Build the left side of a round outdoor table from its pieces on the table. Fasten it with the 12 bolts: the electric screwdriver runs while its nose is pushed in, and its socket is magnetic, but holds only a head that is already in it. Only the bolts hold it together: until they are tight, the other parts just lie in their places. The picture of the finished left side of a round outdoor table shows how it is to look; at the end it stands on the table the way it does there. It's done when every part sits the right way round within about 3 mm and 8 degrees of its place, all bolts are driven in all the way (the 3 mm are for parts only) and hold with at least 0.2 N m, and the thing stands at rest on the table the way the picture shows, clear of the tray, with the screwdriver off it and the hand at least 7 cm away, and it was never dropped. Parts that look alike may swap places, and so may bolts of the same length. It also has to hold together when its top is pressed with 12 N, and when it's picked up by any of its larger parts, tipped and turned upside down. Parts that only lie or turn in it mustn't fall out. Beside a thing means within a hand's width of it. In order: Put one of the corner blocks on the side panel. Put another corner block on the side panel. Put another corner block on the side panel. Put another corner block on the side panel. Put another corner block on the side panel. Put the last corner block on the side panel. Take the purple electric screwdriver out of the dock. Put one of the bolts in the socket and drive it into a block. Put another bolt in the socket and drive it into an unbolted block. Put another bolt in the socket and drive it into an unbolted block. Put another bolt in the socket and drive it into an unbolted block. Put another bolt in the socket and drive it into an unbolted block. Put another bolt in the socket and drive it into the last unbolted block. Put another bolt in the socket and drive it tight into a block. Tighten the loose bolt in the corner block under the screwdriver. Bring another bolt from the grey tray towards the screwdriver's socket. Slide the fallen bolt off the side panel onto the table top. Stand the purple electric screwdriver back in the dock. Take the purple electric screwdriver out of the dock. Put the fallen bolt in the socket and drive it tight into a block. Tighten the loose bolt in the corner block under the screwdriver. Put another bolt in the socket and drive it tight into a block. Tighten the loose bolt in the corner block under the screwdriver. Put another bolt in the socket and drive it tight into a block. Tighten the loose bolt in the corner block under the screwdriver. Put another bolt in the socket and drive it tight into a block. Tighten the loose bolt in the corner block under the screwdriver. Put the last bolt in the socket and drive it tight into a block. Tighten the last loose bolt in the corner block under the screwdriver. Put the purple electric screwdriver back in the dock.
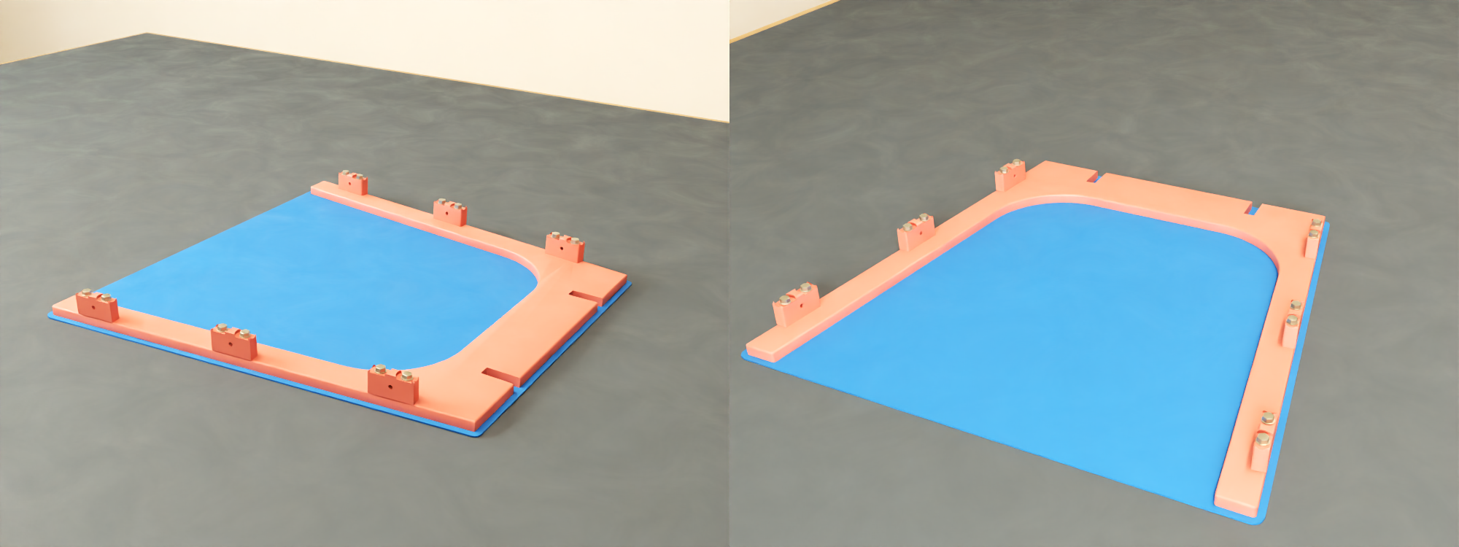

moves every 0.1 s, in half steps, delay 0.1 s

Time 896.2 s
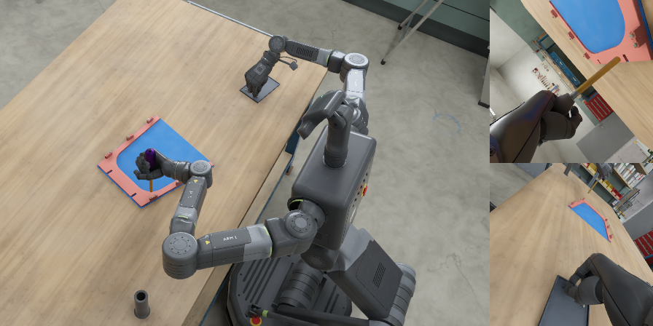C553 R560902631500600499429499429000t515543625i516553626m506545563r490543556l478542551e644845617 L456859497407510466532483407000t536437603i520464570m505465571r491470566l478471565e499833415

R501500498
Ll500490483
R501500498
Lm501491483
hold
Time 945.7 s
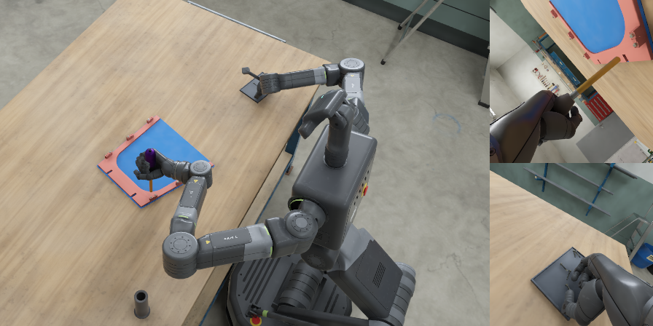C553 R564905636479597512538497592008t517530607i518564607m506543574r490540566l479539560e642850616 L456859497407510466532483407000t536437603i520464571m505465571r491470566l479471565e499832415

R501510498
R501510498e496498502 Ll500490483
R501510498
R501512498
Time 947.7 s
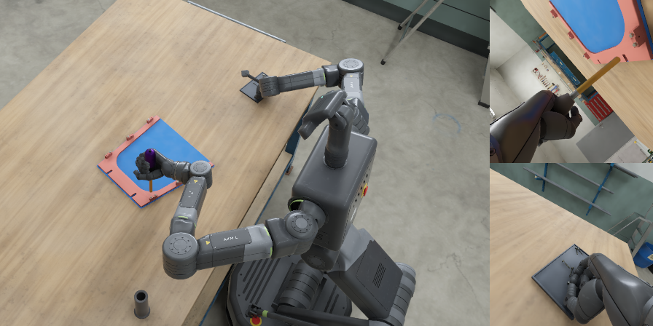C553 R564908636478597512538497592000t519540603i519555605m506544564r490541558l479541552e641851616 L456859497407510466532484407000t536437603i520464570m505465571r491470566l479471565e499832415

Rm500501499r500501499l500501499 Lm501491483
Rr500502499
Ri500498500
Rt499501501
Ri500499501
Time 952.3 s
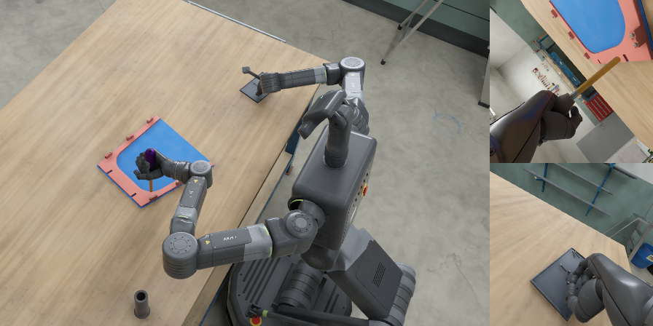C553 R564904636479597512538497592000t518542604i519554606m507545562r490543556l478542551e642849617 L456859497407510466532484407000t536437603i520464570m505465571r491470566l479471565e499832415

Ll499490484
R501498498
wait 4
Ll500490483
R501492498
R500478497
R495464491499494502500
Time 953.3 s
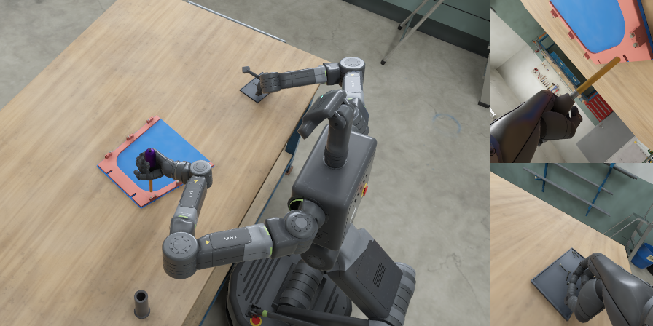C553 R564904636479597512538497592000t518542604i519554606m507545562r490543556l478542551e642849617 L456859497407510466532483407000t536437603i520464570m505465571r491470566l478471565e499832415

R485456475493486505500
R471456456488472511500
R455464432482458516500
R445474419479448519500
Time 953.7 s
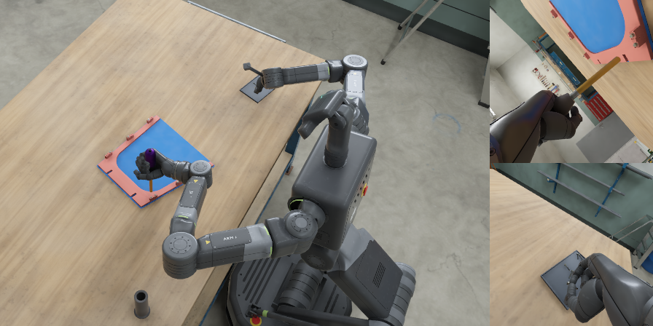C553 R559895630473596503526504597000t518542604i519554606m507545562r490543556l478542551e643847617 L456859497407510466532483407000t536437603i520464570m505465571r491470566l478471565e499832415

R438478411476444519500
R437480410475444521500t502515490 L504496501504500498500m500490483
R436482411475444521500 L512494507508500496500
R436482411475444524500e490502502 L523488516516498493500
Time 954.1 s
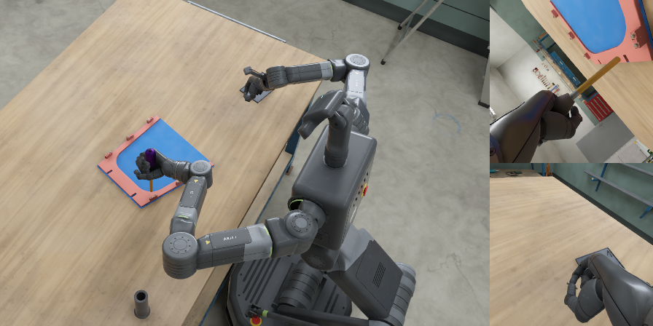C553 R547891612464590476488520597000t518542604i519554606m507545562r490543556l478542551e644846617 L456858497407511466532485407000t536437603i520464570m505465571r491470566l478471565e499832415

R436482411475444524500 L533484527524498489500
R436482411477444522500 L543478535534496484500r499487487
R433484412475444521500 L556472545541496482500
R431484410475442521500 L565466553546496478500e491502555
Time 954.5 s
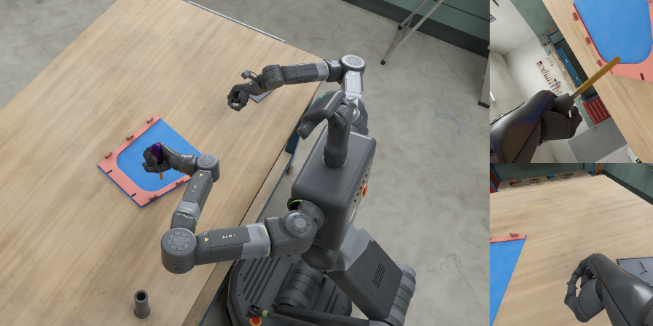C553 R534888594466579449449530581000t518542605i519554606m507545562r490543556l478542551e641848617 L463856503409524468533499406000t536437603i520464570m505465571r491470566l478471565e497834419

R431484410475444524500 L566464559549496478500i500491487
R433484412475444524500 L562470561549494478500
R433486414477444522500 L561486565546494478500
R433486417478446521500 L555500563540496483500e500524570
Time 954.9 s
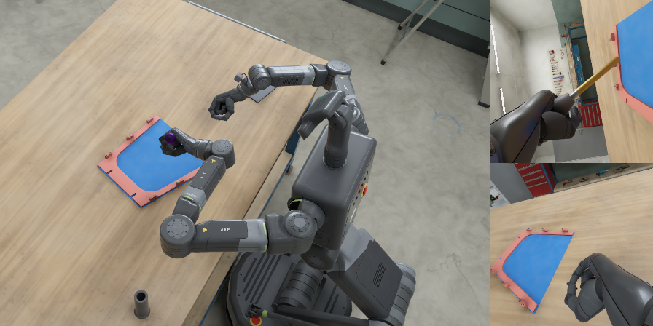C553 R522885577478566428422532554000t518542605i519554606m507545562r490543556l478542551e629855617 L474852514414544475537522410000t536437603i519464570m505465571r491470566l478471565e496835431

R441488424479454519500 L543518555524498489500
R452488435483462515500 L528526541512498494500
R464492450488472511500 L518530528i501492487r498487487l501490483
R473490463492480509500 L513522519
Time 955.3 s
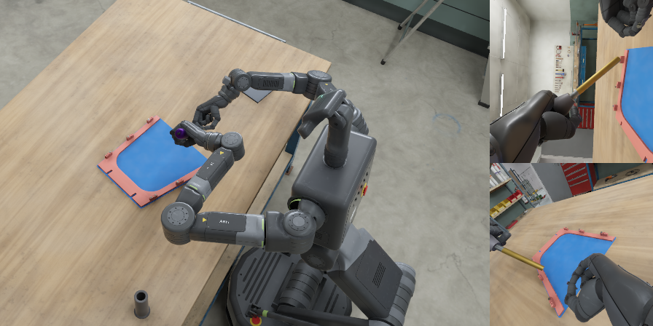C553 R510882561499552415405526517000t518542605i519553606m507545562r490543556l478542551e613864612 L483856527419555483542535416000t535437603i519464570m505465571r491470566l478471565e496840444

R485494475495488506500 L508514512
R493496484497494503500 L505506507
R496498489499496502500i503488493 L503504503
R498498493t502514491i503487493 Li502492487l500490483
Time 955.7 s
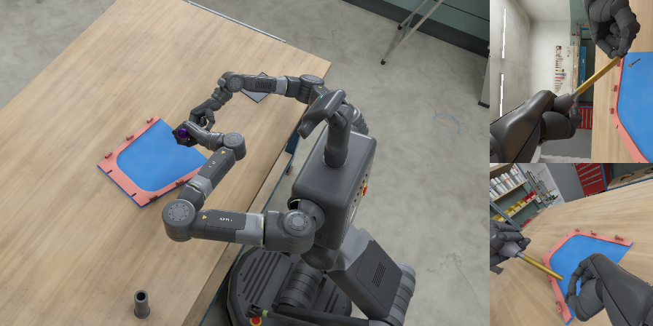C553 R507881556503549413403523509000t519544604i520552605m507545562r490543556l478542551e606867609 L484859529418555483541535416000t535437603i519464570m505465571r491470566l479471565e497843447

R498498496
R501498498t502515490i503487492
Rt502516489i503486491
hold
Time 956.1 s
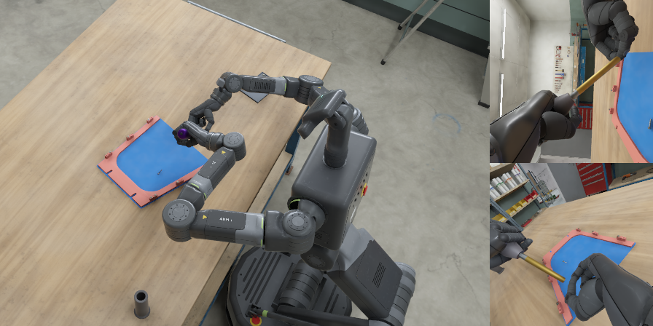C553 R507881556504549413403522508000t518544605i519551606m507545562r490543556l478542551e605868608 L484859530418555483541535416000t536437603i520464570m505465571r491470566l479471565e497843448

Lm501490484
Rt502517488i503485490
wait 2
Rt502514491i503488492m500500501 Ll499490483
Rt501513491r500500501l500500501 Lm500490484
Ri502489493m500499502l500499501
Rt501512492
Rr500500501l501499501 Li501492486
